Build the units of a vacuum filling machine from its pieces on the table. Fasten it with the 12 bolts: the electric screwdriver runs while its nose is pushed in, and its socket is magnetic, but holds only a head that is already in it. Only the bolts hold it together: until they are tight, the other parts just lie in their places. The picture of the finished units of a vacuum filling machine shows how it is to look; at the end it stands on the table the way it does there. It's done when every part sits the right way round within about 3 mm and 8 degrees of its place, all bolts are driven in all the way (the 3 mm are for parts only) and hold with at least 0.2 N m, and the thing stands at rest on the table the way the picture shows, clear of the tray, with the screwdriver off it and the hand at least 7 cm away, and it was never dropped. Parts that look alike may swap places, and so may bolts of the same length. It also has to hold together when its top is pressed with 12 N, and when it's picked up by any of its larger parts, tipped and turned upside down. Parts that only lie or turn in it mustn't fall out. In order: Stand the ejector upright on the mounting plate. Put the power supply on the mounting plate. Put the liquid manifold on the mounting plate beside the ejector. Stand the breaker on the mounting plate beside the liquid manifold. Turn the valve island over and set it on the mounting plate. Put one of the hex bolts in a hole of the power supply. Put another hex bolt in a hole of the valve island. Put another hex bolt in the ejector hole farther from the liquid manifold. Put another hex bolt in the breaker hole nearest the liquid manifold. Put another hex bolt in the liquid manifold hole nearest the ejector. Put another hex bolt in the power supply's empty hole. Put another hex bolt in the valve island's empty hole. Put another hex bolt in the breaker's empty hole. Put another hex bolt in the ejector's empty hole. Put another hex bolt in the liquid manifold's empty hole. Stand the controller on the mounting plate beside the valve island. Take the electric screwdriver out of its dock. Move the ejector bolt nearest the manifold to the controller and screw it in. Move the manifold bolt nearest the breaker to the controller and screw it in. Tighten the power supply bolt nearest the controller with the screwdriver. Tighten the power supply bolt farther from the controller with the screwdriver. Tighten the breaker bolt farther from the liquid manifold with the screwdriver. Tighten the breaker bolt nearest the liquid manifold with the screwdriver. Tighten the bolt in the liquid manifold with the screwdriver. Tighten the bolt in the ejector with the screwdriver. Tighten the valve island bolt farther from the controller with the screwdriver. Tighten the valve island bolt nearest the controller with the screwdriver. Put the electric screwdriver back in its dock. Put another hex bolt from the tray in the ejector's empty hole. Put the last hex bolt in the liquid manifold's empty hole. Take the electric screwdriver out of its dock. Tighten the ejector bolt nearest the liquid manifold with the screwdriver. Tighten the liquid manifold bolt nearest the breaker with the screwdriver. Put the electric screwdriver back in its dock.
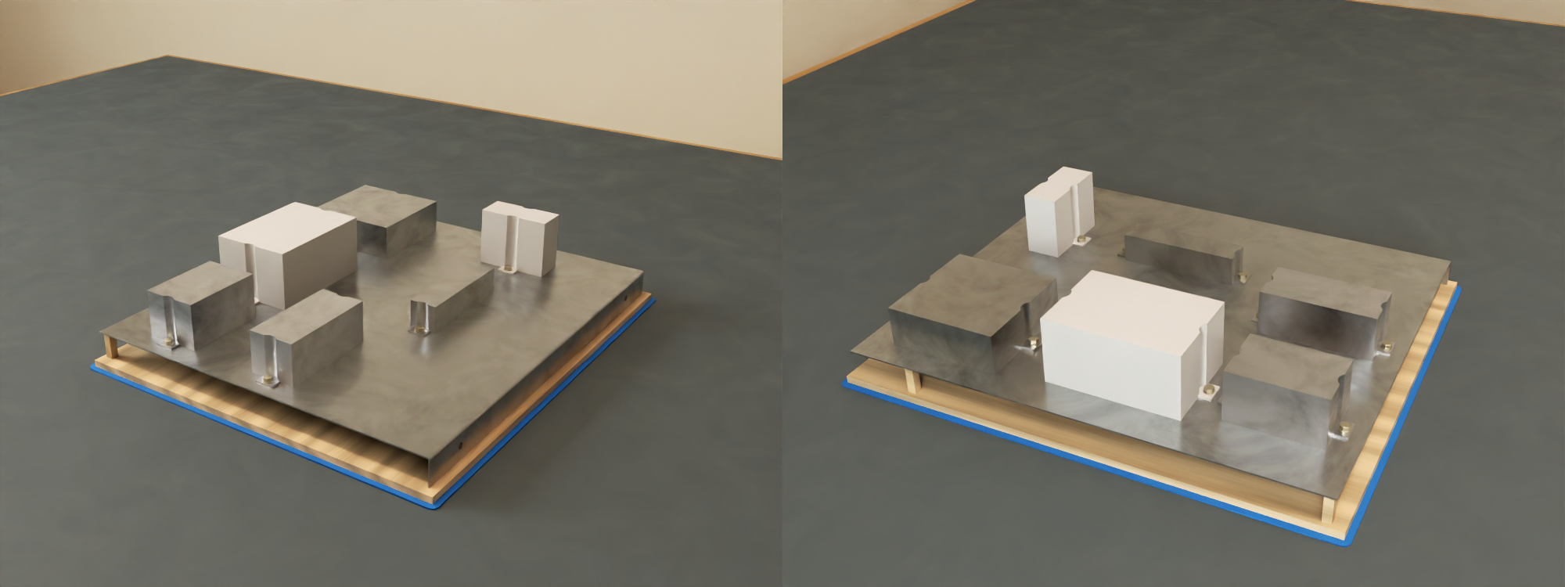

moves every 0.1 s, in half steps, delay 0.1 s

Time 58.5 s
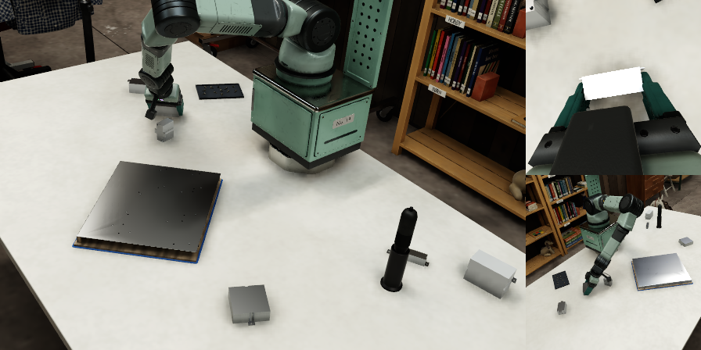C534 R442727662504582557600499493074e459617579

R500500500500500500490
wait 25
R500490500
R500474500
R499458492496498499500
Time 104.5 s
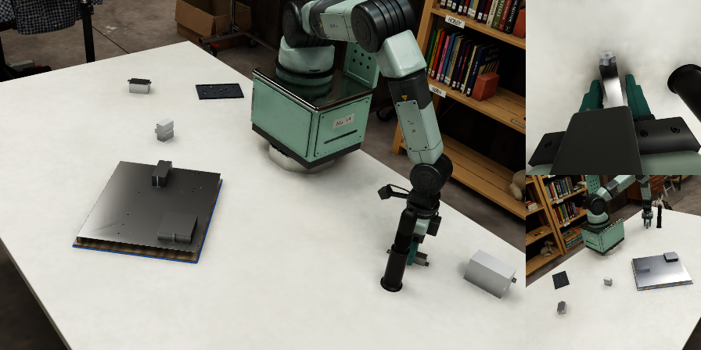C534 R599729511500600500458500409029e566602539

hold
hold
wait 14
R500492500
R500478500
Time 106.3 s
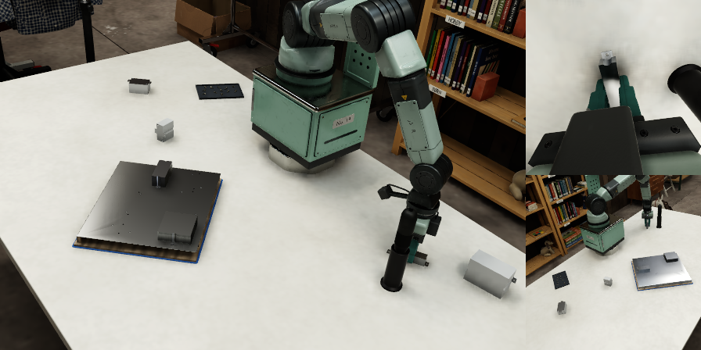C534 R599729511500600500458500409020e565602539

R493462503
R478450508500504500500
R456452517500508500500
R430464528500512500500
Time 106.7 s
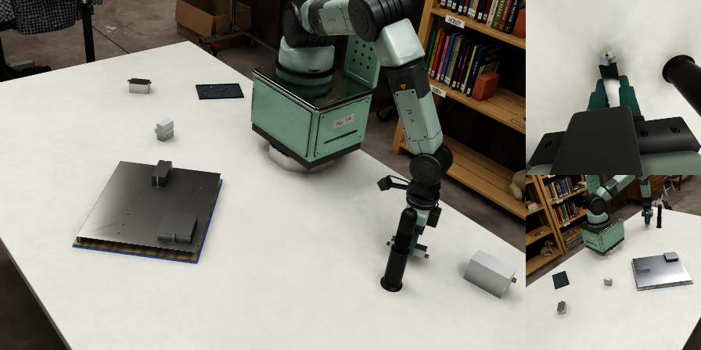C534 R596721512500600500456500410020e561592542

R412478538502516500500
R404482540500518500500
R406482541500518500500
R406482541502518500500
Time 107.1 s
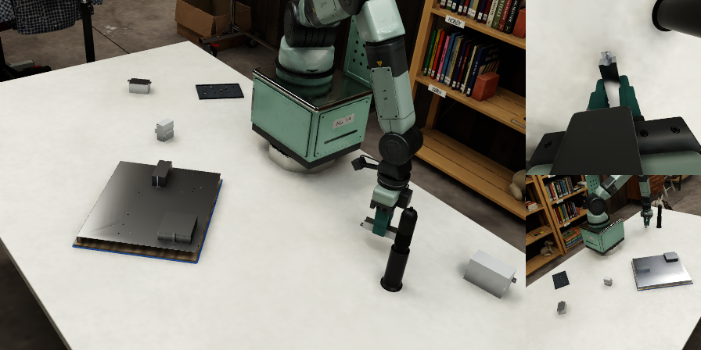C534 R577716520500600499446500416020e552582547

R406484541502518500500
R406486541500520500500
R405486542500524500500
R407488543500524500500
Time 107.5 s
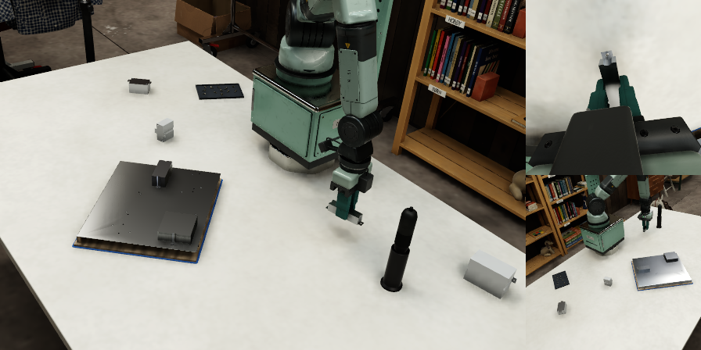C534 R557713530501600500434500425020e542576551

R404488540502526502500
R400488538502528502500
R403490532500530500500
R402492528500530500500
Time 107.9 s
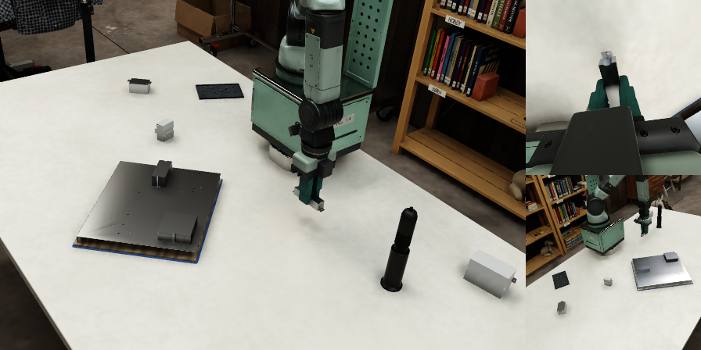C534 R536711538500600500420500440020e530572555

R401494521502530500500
R401494511500532500500
R396494504500532500500
R398496501500530500500
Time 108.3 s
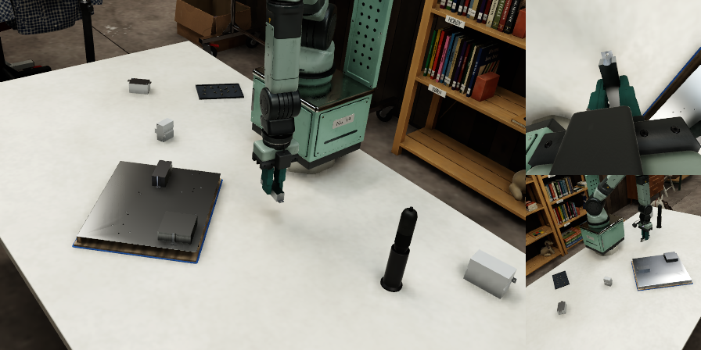C534 R514709542501600500408501460020e511571561

R395498498500528500500
R397502494500524500500
R398504492500524500500
R398504492500522502500
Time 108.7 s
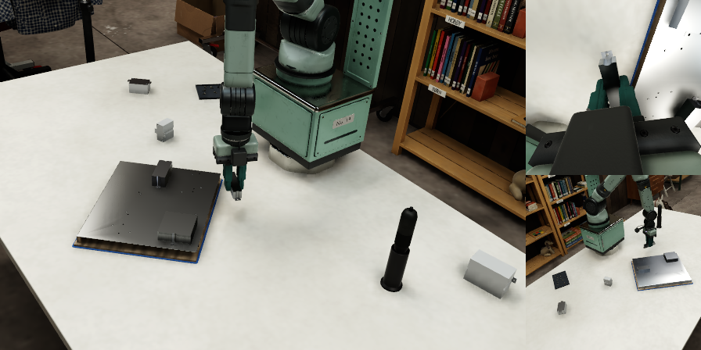C534 R491710542501600500402501480020e493575569

R397506494500520502500
R397506496500520500500e435530535
R397506496500518500500
R397506496500516502500
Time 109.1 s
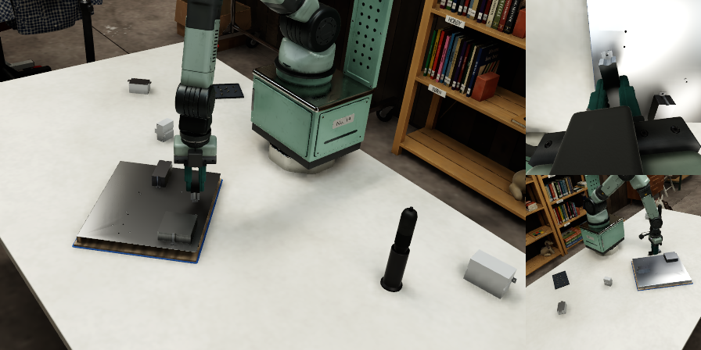C534 R469711541501600500400501496020e480581577

R397508498500516502500
R395510498500516500500
R407514498500514500500
R429524498500512500500
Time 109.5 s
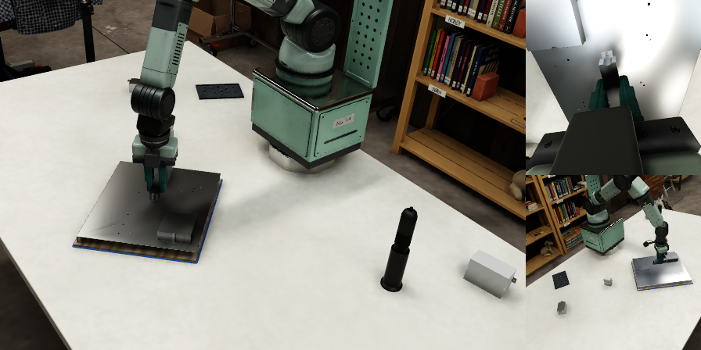C534 R446713541501600501400501508020e470590582

R456530498500508502500
R478532498
R492524499
R500512500
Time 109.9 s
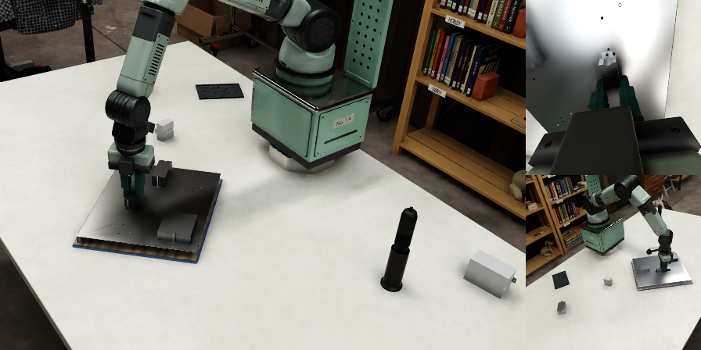C534 R438720540500600501401500512020e466597581

hold
hold
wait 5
R500500500
R500504500
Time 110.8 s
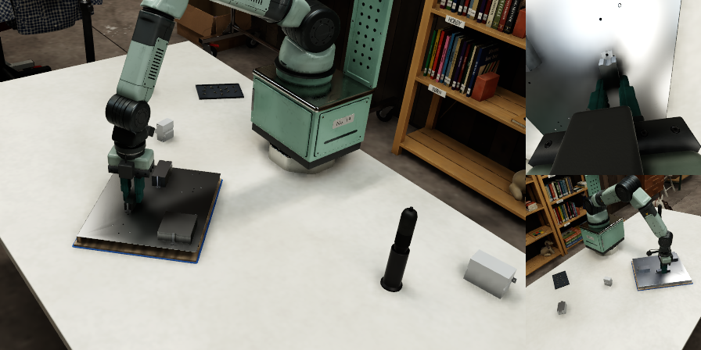C534 R438721540500600500401500512020e466597580

R500508500
R500506500
R500504500
R500502500
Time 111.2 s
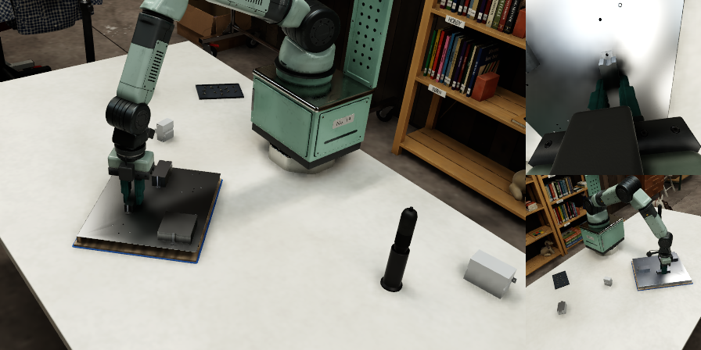C534 R438722540500600500401500512020e466598580

R500504500
R500504500500500498500
R500504500
hold
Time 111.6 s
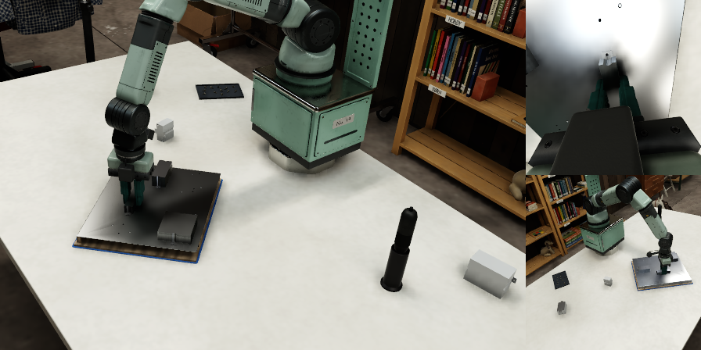C534 R438723540501600500401501512020e465599580

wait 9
R502502500500500500515
R502502500500500500508
hold
hold
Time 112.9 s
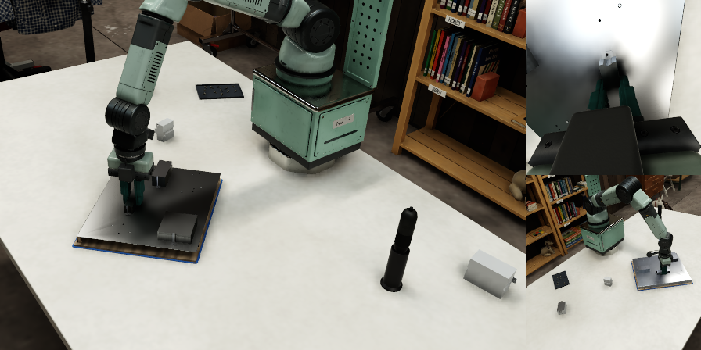C534 R438723540500600500401500512028e465599580

hold
hold
hold
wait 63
R500490502
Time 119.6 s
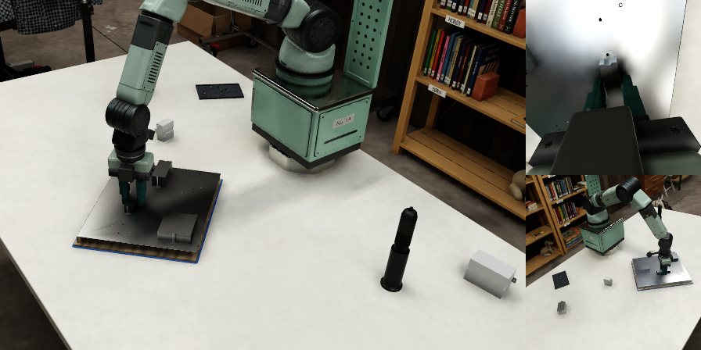C534 R438723540501600500401501512028e465599580

R499474504500502500508
R501462518498504500500
R505456541496508499521
R506456568496512501500
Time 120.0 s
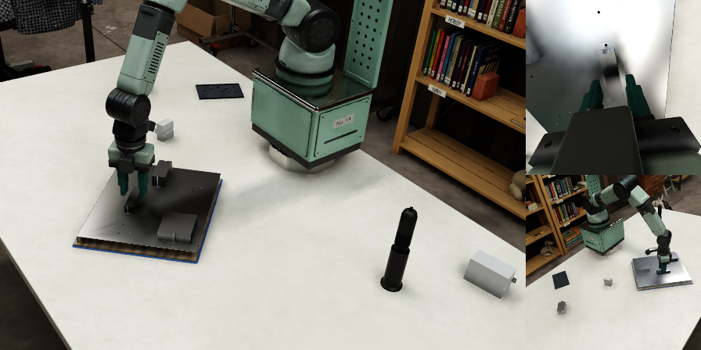C534 R438716545500600499401501516048e467592585

R507462587494514501514
R508470595494516501500
R509474601494518501514
R509478599494518501500
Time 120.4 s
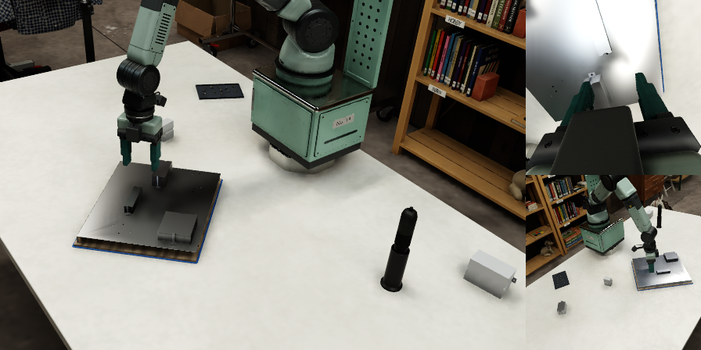C534 R440709565499600494404500527076e469580599

R507482601494518501509
R505488598493516503500
R503492602495516503506
R503494602496516501500
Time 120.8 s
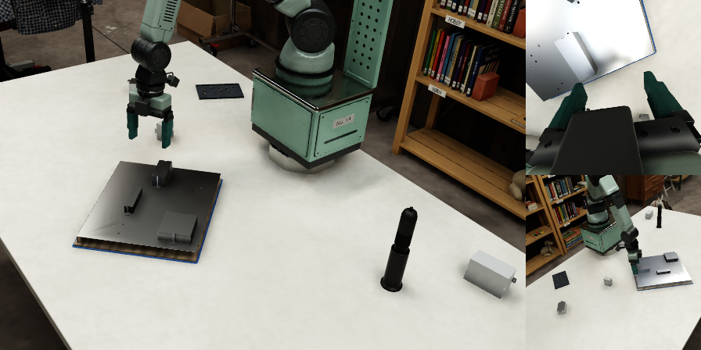C534 R442706587495599490408500539091e471574615

R502494606496516501503
R504498608493516503500
R506502605493516503500
R512508597495516503500
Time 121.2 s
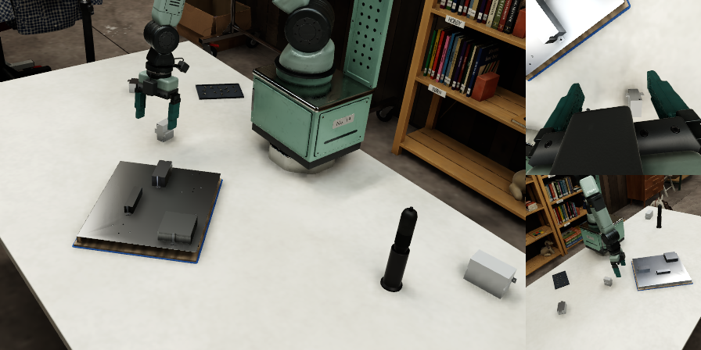C534 R443705610492599486413501550094e474572635

R515510592495518503500
R512510571495514503500
R508508548498510502500
R504504525498506502500
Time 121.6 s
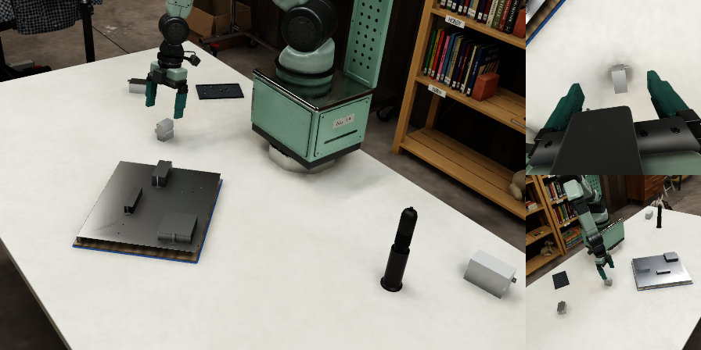C534 R446707625488598483419500559094e478573648

R502502511
hold
hold
hold
hold
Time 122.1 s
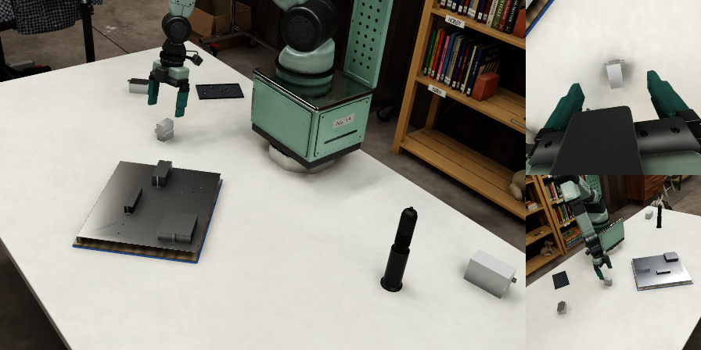C534 R446707627488598483420500560094e478573650

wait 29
R502502500500500502490
R505506507491500507500
R508514514479500515468
R513520520470500523500
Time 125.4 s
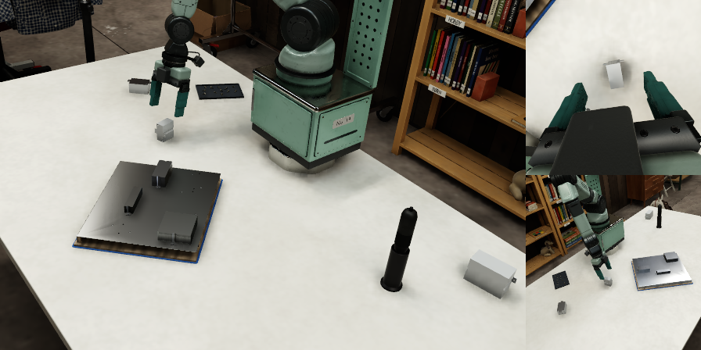C534 R447709628483596476420500560070e480576659

R516524523461498528471e570584672
R514522523460498530500
R515520521463500528500
R511518516468500523500
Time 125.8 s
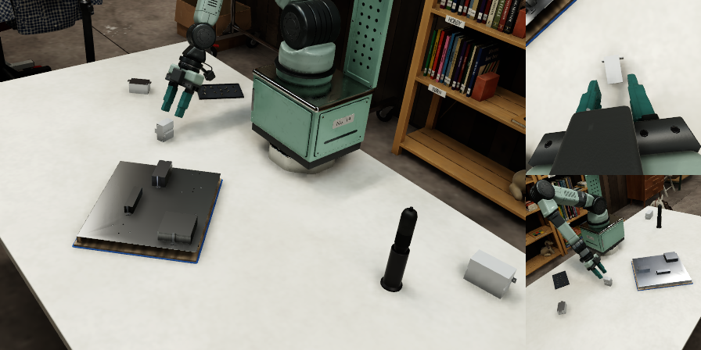C534 R450714633465580451419500559041e499598694

R503516509479500517500
R496516499490502510500
R497510493
R500504498498500500503
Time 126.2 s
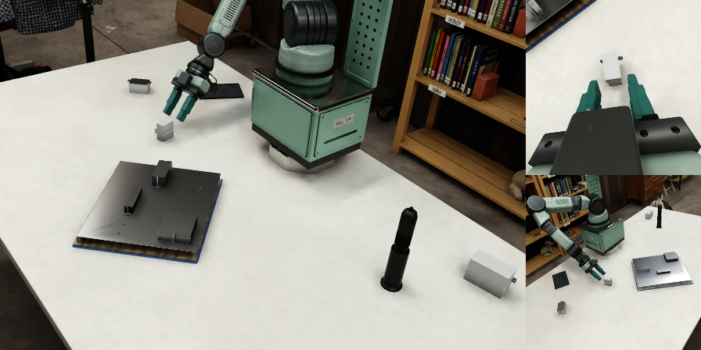C534 R450717633458571444419499559041e511613705

hold
hold
R500500500500500500495
hold
hold
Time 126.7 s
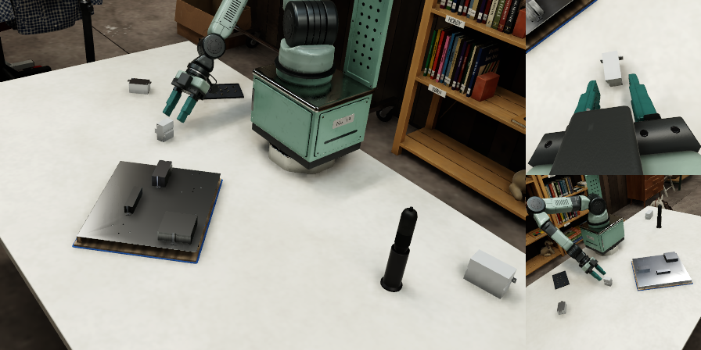C534 R450717633458571443419499559044e513615706

hold
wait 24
R500502500
R497506495
R492512490
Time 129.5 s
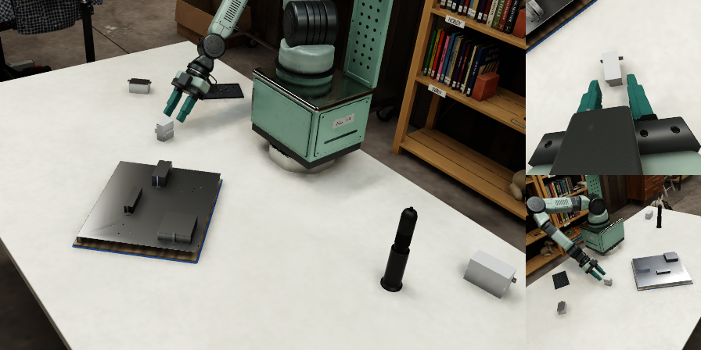C534 R450717633458571443419499559039e511615706

R488520486
R487522483500502500500
R489520484
R490516488
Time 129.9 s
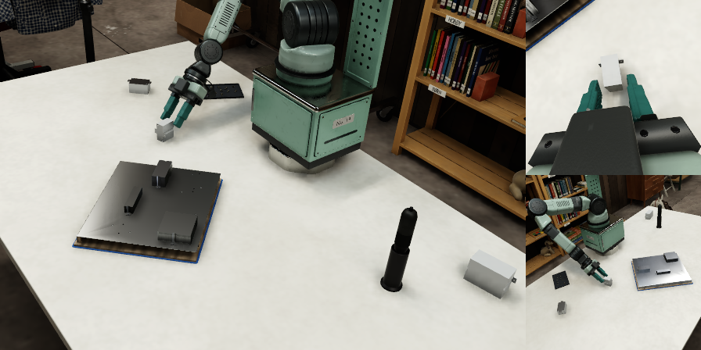C534 R448721630458571443420500559039e502615702

hold
R498502498
hold
R500500500500500500461
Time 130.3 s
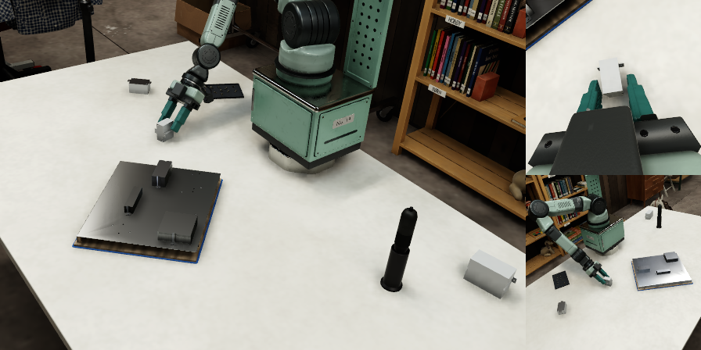C534 R447723629458571443420500559039e500615701

hold
hold
hold
hold
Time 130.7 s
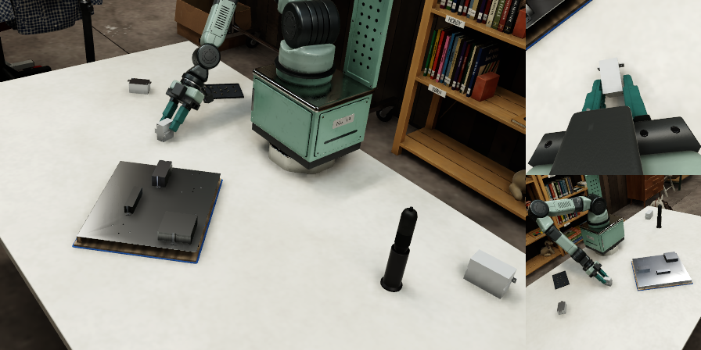C534 R447723629458571443420500559024e500616701

hold
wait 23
R500498500
R500486500
R500470498500500498500
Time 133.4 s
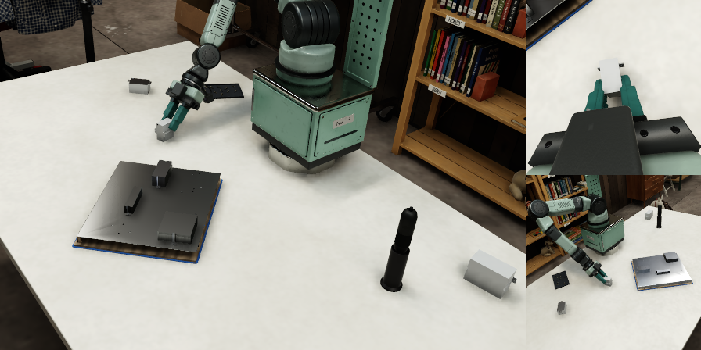C534 R447722629458571443420500560024e500615701

R497454493507498495500
R493446483514494492500
R484448465527486482500
R477452445539480474500
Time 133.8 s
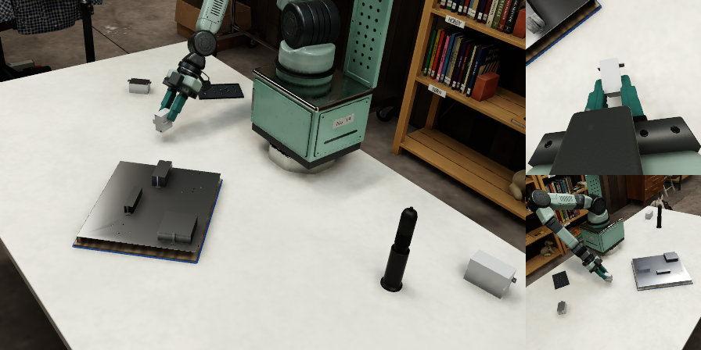C534 R445711625466580450417499555024e491595688

R480458440547476474500
R488464439551472476500
R500470443554468479500
R507476446554464481500
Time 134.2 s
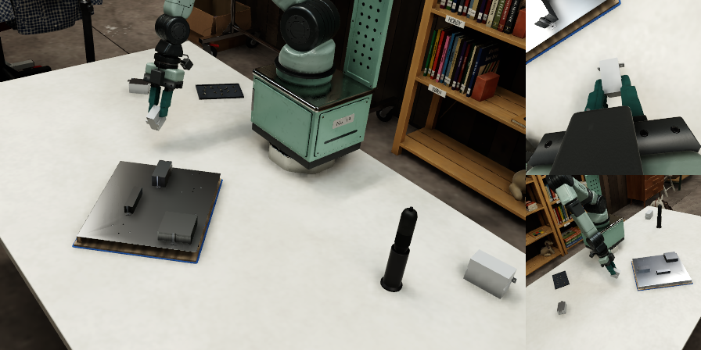C534 R442703612490597480407498536024e477574648

R509480439553462485500
R510484431553460489500e488490346
R508484416548456494500e496500347
R506488410539456499500
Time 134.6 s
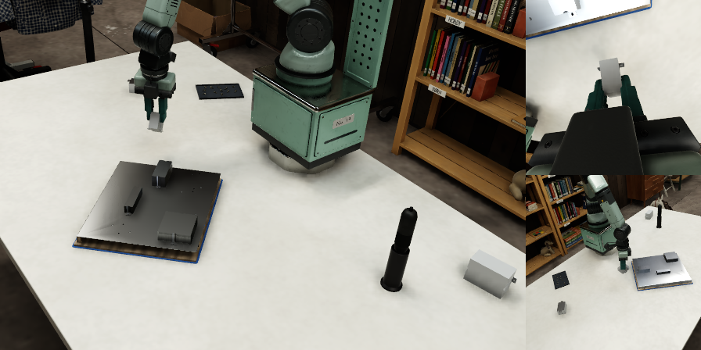C534 R444699597499599517400498506024e474571615

R505490403532456502500
R501492403530454503500
R497494398528448505500
R493496399523442506500
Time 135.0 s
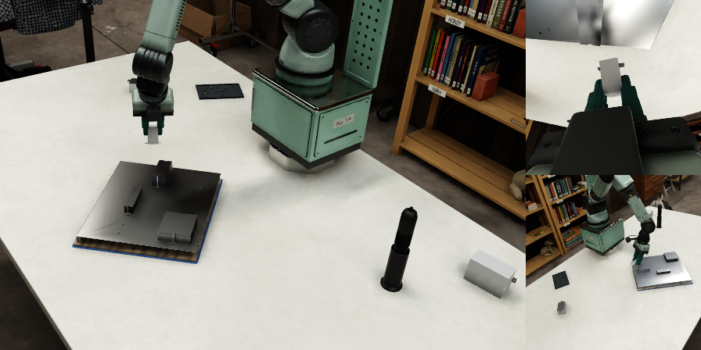C534 R444697576488592537404499471024e475575593

R488500396519438509500
R486504396516436511500
R486508396514436513500
R484510394514436515500
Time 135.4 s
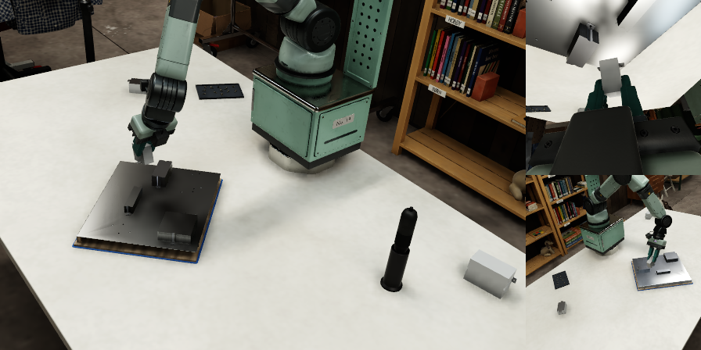C534 R441698553463585537429500430024e480582576

R484516394511438516500
R484522396509442518500e518540442
R486528396507446519500
R486534402505452517500
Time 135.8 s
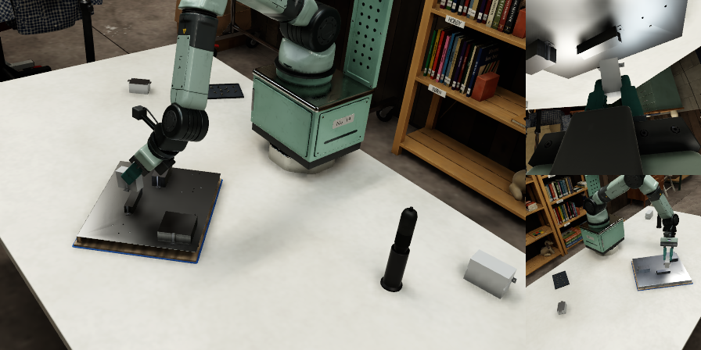C534 R437702530439576522465500406024e484591562

R490540419504460515500
R493546444502472511500
R497542471501486506500
R498538489500494502500
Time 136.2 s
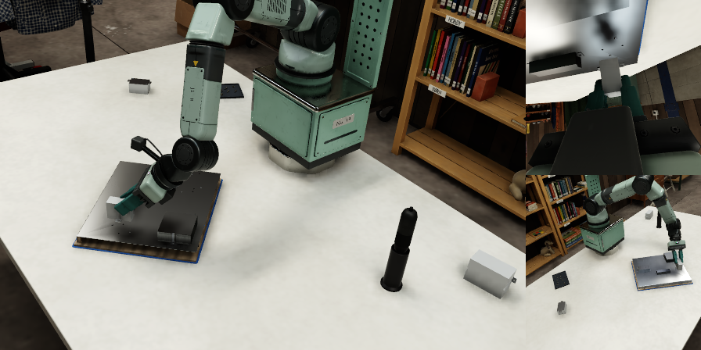C534 R436711516429570510486500401024e487601553

R498524498
hold
hold
hold
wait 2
